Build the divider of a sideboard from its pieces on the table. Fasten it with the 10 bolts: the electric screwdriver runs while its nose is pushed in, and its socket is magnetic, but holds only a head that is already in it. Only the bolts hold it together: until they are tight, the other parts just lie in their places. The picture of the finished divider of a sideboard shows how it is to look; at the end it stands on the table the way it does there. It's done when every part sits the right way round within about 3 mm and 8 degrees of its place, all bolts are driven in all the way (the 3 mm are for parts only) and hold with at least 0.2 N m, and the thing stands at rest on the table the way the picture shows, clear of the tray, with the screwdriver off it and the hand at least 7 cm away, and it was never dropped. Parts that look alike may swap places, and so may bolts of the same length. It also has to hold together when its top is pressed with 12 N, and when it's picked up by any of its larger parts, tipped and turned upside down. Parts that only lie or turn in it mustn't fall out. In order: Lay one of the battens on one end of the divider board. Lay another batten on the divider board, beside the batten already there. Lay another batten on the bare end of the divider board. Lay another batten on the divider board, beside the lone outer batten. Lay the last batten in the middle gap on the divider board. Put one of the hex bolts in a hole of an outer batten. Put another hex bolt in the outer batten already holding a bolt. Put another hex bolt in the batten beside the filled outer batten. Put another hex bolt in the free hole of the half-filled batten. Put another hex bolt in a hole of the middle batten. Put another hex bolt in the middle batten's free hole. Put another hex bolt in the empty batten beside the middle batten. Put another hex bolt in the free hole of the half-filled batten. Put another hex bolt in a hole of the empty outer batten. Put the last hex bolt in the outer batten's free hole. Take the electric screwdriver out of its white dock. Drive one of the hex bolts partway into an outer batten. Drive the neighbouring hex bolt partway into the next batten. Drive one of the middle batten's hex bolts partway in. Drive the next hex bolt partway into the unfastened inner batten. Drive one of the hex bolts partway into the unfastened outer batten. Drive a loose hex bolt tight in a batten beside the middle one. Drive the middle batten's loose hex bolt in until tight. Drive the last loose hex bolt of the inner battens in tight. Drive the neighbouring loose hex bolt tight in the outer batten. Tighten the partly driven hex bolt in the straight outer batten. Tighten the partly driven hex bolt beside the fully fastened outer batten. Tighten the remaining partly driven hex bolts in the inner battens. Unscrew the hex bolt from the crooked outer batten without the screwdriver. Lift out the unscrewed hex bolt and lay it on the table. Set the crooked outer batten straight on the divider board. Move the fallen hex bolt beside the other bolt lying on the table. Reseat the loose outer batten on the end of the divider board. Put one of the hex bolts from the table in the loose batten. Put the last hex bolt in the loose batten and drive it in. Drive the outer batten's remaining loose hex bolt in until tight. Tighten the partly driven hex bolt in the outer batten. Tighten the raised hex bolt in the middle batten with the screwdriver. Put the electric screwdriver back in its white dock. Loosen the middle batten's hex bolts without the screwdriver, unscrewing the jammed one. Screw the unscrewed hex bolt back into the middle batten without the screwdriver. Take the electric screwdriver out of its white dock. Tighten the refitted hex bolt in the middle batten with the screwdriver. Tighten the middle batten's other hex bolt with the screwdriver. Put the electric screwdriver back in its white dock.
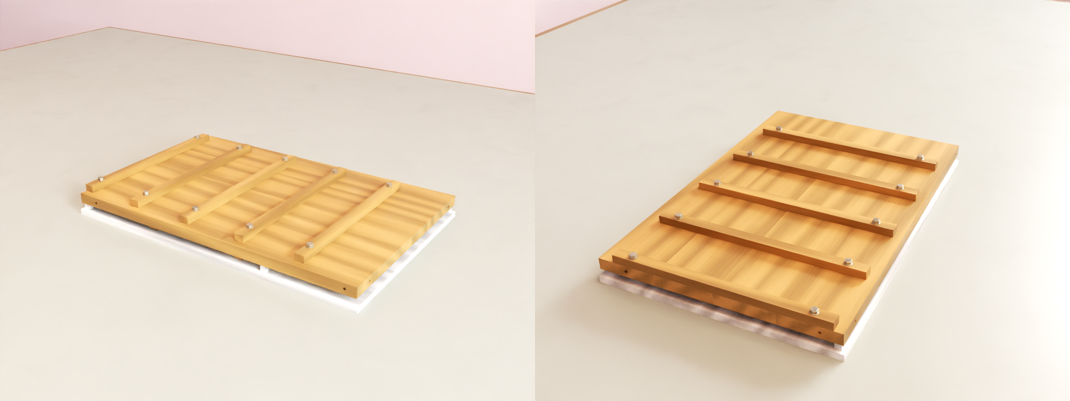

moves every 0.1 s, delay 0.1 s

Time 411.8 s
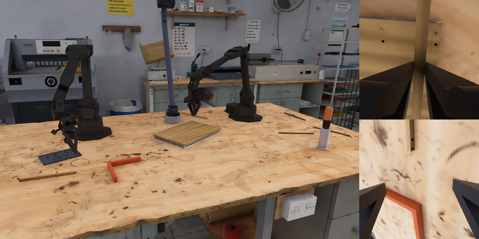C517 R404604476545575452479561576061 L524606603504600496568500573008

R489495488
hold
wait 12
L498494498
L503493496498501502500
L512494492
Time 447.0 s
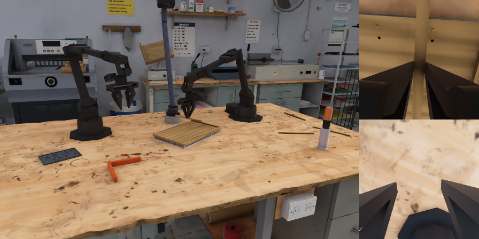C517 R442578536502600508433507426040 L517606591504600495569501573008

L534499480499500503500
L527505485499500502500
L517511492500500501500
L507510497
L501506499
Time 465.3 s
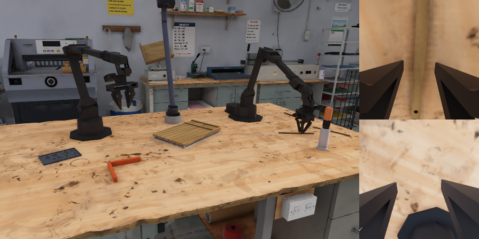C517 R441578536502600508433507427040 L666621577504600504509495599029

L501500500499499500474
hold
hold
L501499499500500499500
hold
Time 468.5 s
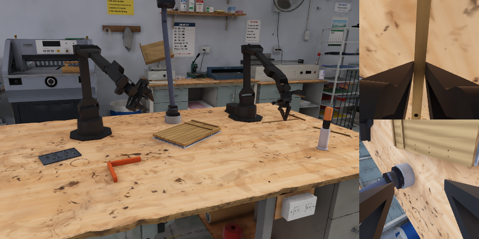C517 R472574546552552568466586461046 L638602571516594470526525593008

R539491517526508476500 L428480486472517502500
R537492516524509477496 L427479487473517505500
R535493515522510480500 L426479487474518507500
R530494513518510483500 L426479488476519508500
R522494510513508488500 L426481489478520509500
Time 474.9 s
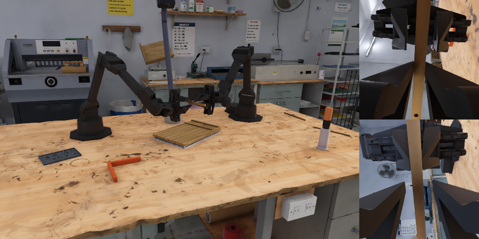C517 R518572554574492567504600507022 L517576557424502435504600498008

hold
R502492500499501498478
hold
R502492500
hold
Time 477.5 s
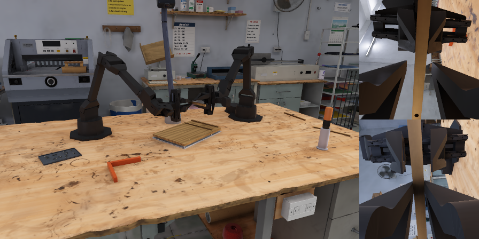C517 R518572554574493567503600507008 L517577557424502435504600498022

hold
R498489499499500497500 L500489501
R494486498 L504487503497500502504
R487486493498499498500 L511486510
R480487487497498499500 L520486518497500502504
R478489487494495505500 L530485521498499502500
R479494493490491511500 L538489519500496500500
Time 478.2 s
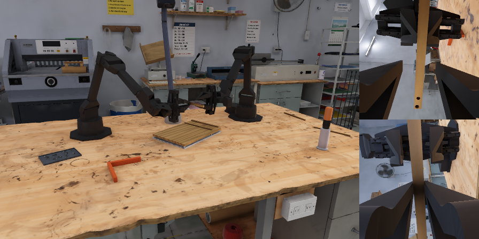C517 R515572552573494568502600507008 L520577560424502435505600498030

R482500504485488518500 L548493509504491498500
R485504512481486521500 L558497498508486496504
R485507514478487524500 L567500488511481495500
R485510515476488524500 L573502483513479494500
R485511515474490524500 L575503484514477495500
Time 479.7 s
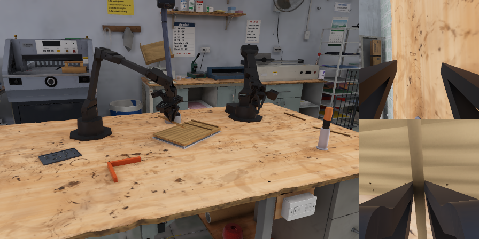C517 R492602563504596527429522433008 L602587560494557418495582557043

R493500500481497501500 L578499518515472503500
R497495499489498499500 L576501522516472506500
L574504525517471509504
L571506529518469512500
L569508532518468514500
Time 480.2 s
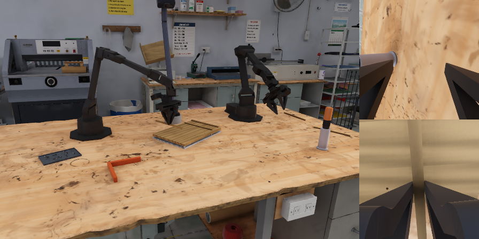C517 R489606564498600507430504428008 L633591569518576438465564569047

L567507535517468515500
L565506538516468517503
L562506540515469519500
L560506543514469520500
L558506545513469521500
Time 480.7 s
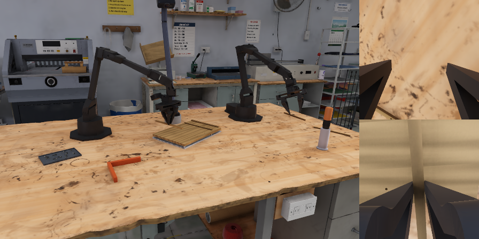C517 R489606564498600507430504428008 L661596587517594472422531554050

L555505546511469523503
L553504548509469524500
L551504550508470525500
L548504552506471525500
L545504554504472525504
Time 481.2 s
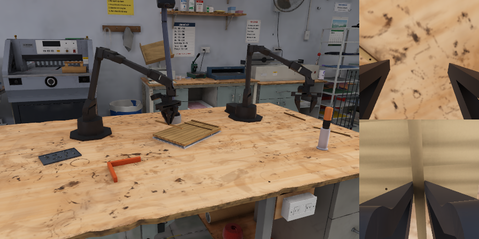C517 R489606564498600507430504428008 L681600608492599489402494518053

L542503555501473525500
L540503556499474525500
L538503557498476524500
L536503559496477524503
L533503558495480522500
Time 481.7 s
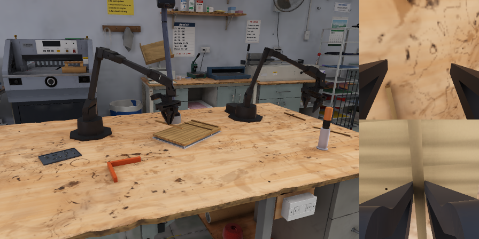C517 R489606564498600507430504428008 L696603631462591481410459484060

L529503555494481520500
L523501544494486514500
L516499529495490509500
L510497514
hold
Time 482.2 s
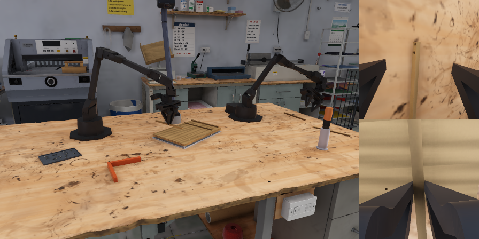C517 R489606564498600507430504428008 L704606647449580467425441471060

L505495500
hold
L503495499500500499500
L503495499
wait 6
R503489500
R505492497499500497500
R508495493500500498500
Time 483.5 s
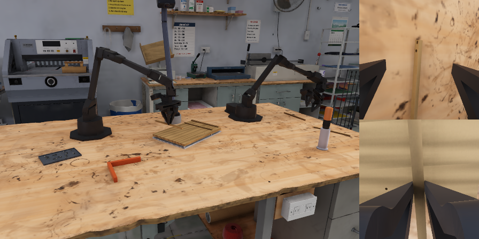C517 R489606564498600507430504428008 L704606648449579467426439471060

R514499484
R521502473
R524505466499501498500
R524505464499501497500
R519508471
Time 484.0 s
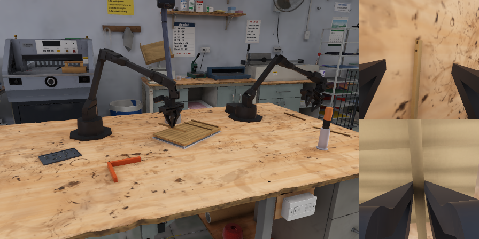C517 R495609555498600507430504428008 L704606648449579467426439471060

R513511481499500498500
R509510490
R507506495
hold
hold
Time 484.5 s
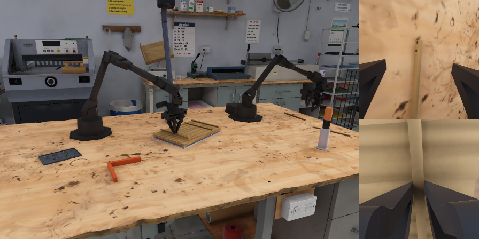C517 R497614551498600506430503428008 L704606648449579467426439471060

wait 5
R504496498
R504497498500500498500
R504499499
R504500499
R504501499
hold
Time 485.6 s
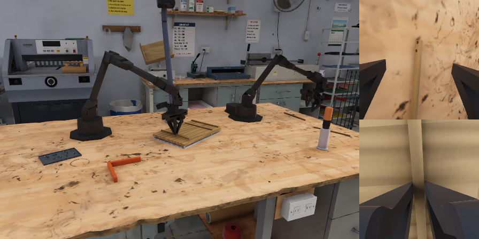C517 R497614551499600506430504428008 L704606648449579467426439471060

R502501499
R501501499500500500500
R499503499
R498504499500500501500
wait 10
R500501499500500500500
R501498499500500500515
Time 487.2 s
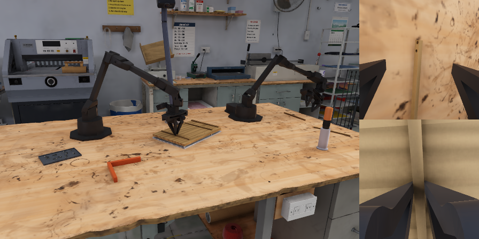C517 R497615550499600506430504428008 L704606648449579467426439471060

R501497499500500499514
R502496499
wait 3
R503493500
R506483500499500497505
R507471501499500495513
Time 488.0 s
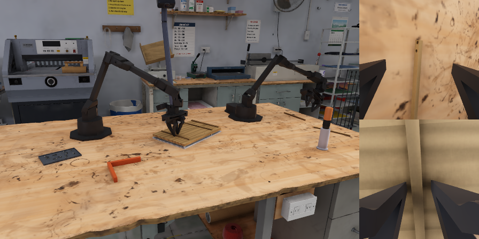C517 R497616550498600506431504428022 L704606648449579467426439471060

R502457508502500497500
R495445516504499499521
R482438525508499503500
R473438531511498506518
R474446529510498506500
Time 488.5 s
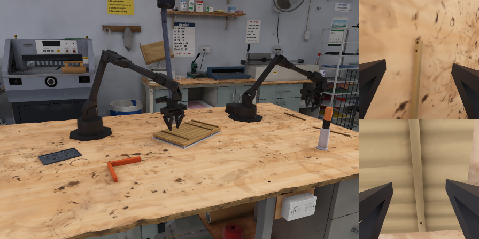C517 R494606554494599511430504428053 L704606648449579467426439471060

R481457522508498504500
R490469514
hold
hold
hold
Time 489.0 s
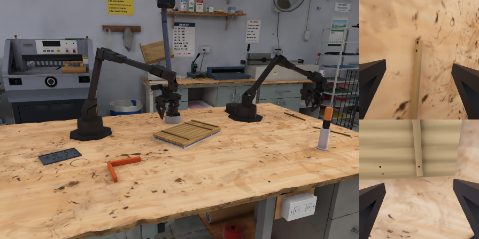C517 R485595562484596521431504427062 L704606648449579467426439471060

hold
hold
hold
hold
hold
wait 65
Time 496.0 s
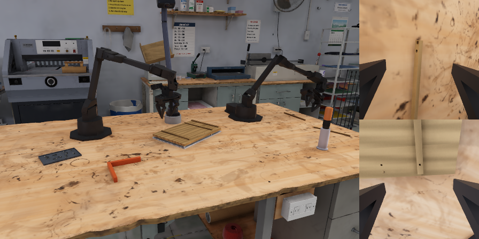C517 R485594562484597521432505427062 L704606648448579467426439471060

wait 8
R503488501500500497500
L502494500501500498503
L500492500503500495500
R503488500 L498492500507500491487
L492495500514500483500
L488497500520501474472
L484503501524505467500
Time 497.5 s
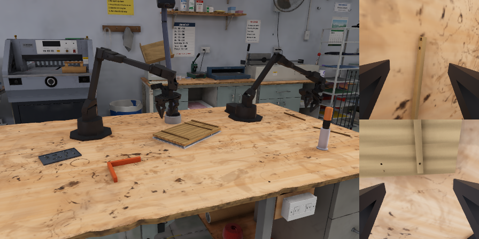C517 R485594562484596521432505427062 L702607648455585474422448466049

L482507501524508464481
L483509500520511465500
L485512500515511470500
L490517500510509479500
L494520500506506488500
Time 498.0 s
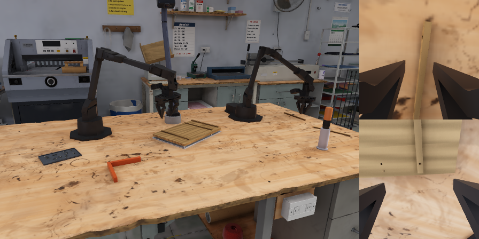C517 R485594562484596521432505427062 L695614648493600503406494468025

L498517500
L500512500
L501508500500501498503
hold
hold
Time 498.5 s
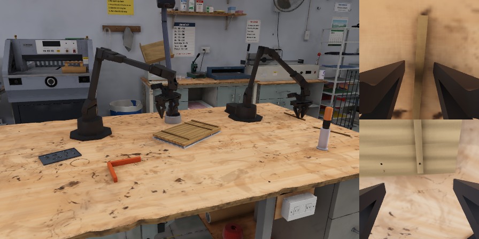C517 R485594562484596521432505427062 L693620648500600507404502471028

L501500499500500499472
hold
hold
hold
hold
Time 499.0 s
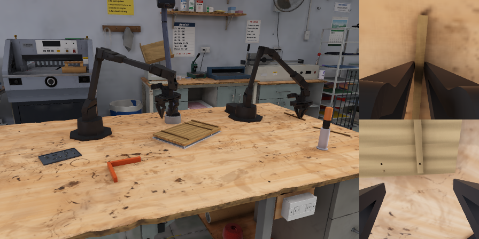C517 R485594562484596521432505427062 L693621648500600507404502471007

hold
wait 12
R503489500500500496503 L502498500
R504486500502501494500 L504493499500500498500
R505483500504501491491 L507485499500500497500
R509473500511503483500 L507474499500500496500
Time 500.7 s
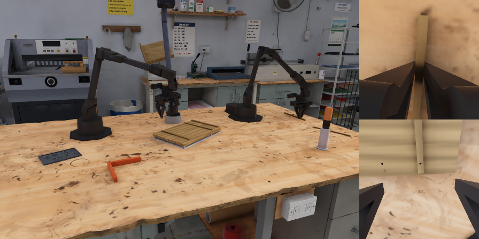C517 R486594562485596523432506427065 L693621648500600507404502471006

R514462500518506473489 L508461498
R518453500522509465500 L507453495500503495500
R520448499523511461495 L504452490499507495500
R520447499521512461500 L499461477499518495500
R519448499518513462500 L495471463498529495500
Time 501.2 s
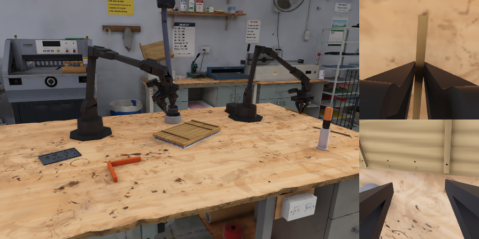C517 R491582562521586546436548440046 L693610647501600507403503475006

R515455499514512469500 L491479452498538494500
R510465499509509478500 L487485446498542494500
R506476500505506487500 L484487445498544494500
R503483500502503492503 L483487445498544493500
L481487447498544493500
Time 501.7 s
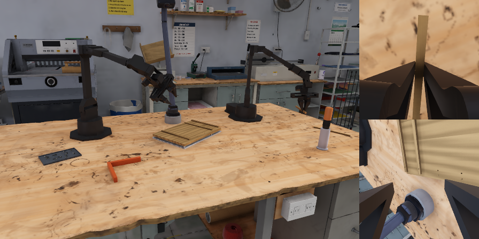C517 R496572562551567554449574457047 L689605628508600503405507530006

R500488500500501496496 L479487448498544492500
L477487449497545492500
L475488449497545492500
L473488450497544492500
L471488451498544492500
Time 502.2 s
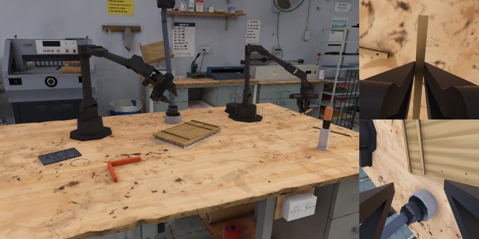C517 R496571562552566555449575458045 L679603608514599494443513581006

L469488452497544491500
L467487453497544491500
L465488454497544491500
L463488455497544491500
L461488456496544491500
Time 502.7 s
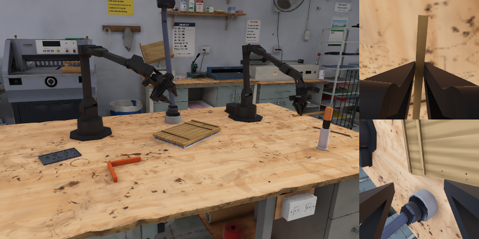C517 R496571562552566555449575458045 L668601591516598484497516599006

L460487458496543491500
L459488458496542490500
L458489458496542490500
L457490458495542490500
L456489460495542490500
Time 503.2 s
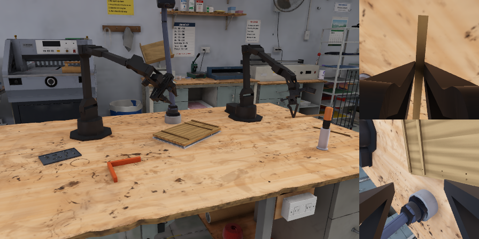C517 R496571562552566555449575458045 L651599575513596474557514581006

L454489462494541490500
L452489464494541490500
L450489465494541490500
L449489467494540490500
L448489469493540489500
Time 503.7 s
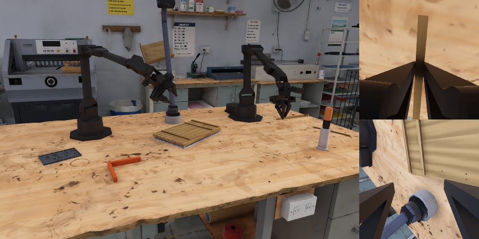C517 R496571562552566555449575458045 L632598562507593463594506533006

L447489470492539489500
L446488472492539489500
L445488474491538490500
L444488476491538489500
L444489478490538489500
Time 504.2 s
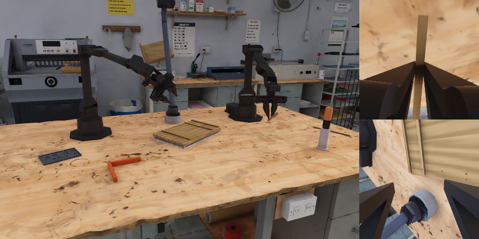C517 R496571562552566555449575458045 L611596552497590456597492477006

L443488480490537489500
L443488482489537490500
L443488484489536490500
L443488486488535490500
L442487488488535490500
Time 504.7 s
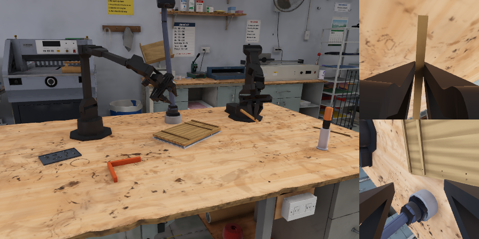C517 R496571562552566555449575458045 L589594546486586451568472432006

L440487490487535490500
L439487493487534490500
L438487495486533490500
L438487497485533491500
L439486499485533491500
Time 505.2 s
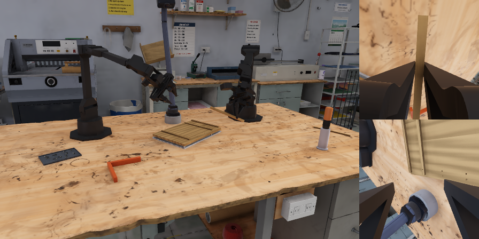C517 R496571562552566555449575458045 L566592544474582449523454414006

L440486500484533491500
L440486502484532491500
L439486505483531492500
L440485508483531492500
L442485509483529493500
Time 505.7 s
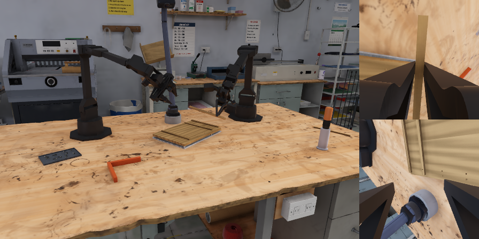C517 R496571562552566555449575458045 L543590546462577449475438426006

L447485509484527493500
L458487507487520496500
L471488504490513498500
L483490500494507500500
hold
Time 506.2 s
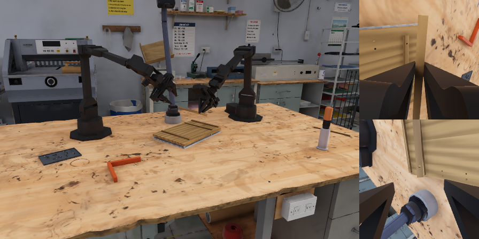C517 R496571562552566555449575458045 L524588551451572451445431453006

L495490496
hold
hold
L497491497
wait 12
R500489499
hold
R501490499499501497503
R505493497
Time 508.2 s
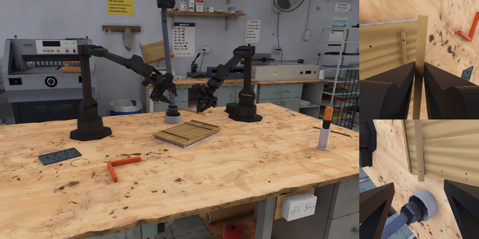C517 R496571562552566555449575458045 L523588551451572451444431455006

R511497495499500498492
R521502492
R531506488499499499488
R538508485499500498500
R541509484499500498494
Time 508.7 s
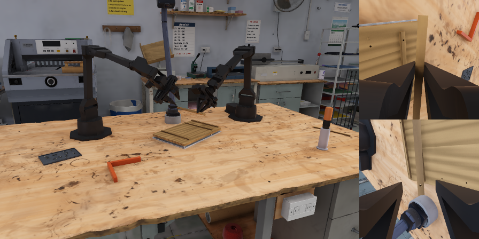C517 R502574560552566554449575458030 L523588551451572451444431455006

R541510486499500497500
R537510491
R530508498
R522506504
R516503506499500497500
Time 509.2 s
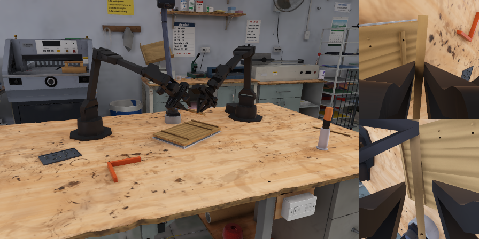C517 R515581555552566554449575458024 L523588551451572451444431455006

R512501506499500497503
R509497504
R507495502499501497495
hold
hold
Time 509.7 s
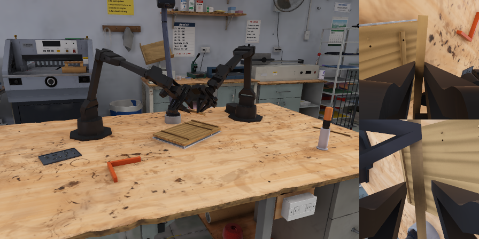C517 R518584557552566554449575457022 L523588551451572451444431455006

hold
R504492501500500498478
hold
hold
hold
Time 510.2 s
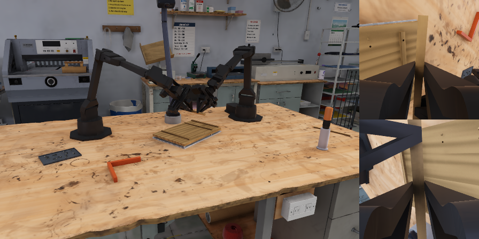C517 R518584557552566553449575457008 L523588551451572451444431455006

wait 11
R503492502
hold
hold
hold
hold
hold
hold
hold
hold
hold
L497491498498500502516
hold
hold
hold
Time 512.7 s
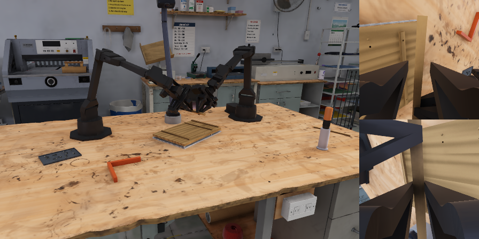C517 R518584557552566553449575457008 L523588551451572451444431455022

R503489500500500497500 L499489499
R501482498499500496500 L502485501
R498476495498500496500 L507478504498499502505
R492471492497499497500 L514469510
R486471494495499501500 L522462514498498502506
R482480503492497507500 L530462516499496502500
R481498516487496515500 L540469516502491502500
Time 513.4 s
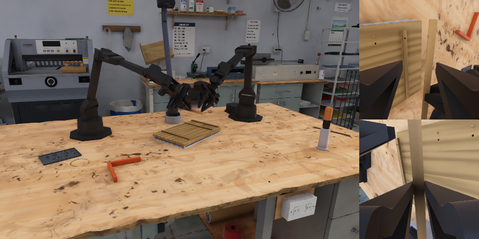C517 R515582556550569553446572456008 L527583554451572451444431454030

R480518529482494522500 L552481513506484501500
R480530537478492526500 L562491510510478500504
R479535539474492526500 L570499507512474500500
R478539535472492524500 L574502507512471499500
R478536530471493521500 L575504508512469499500
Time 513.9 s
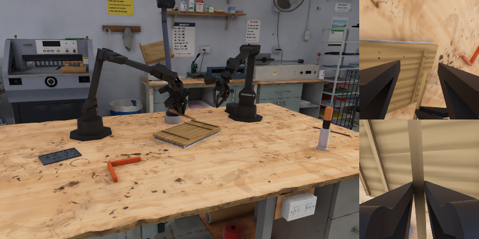C517 R505594567518592534430536439008 L549581559464579450459439432034

R481529523474494516500 L574505509511468499505
R487519515481495510500 L574505510510467499500
R493509507488497505500 L574505510509465499500
L575505509509464498500
L575507510509463497504
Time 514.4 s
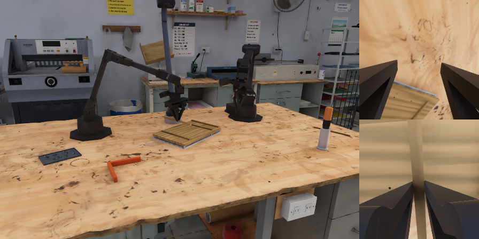C517 R499605576498600507430504428008 L578586562489588455496454411039

R500498499 L575509511510462496500
L574509512509461496500
L573506511508460496500
L573505511507459495504
L573505512507458494500
